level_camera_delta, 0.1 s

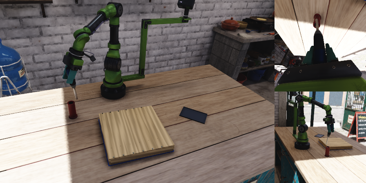R -317 496 849, -36 91 -20, 63 8 -77, 36. Camera 751, 3 55 84, 100 -5 0

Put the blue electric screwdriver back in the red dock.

R482495507490523505464
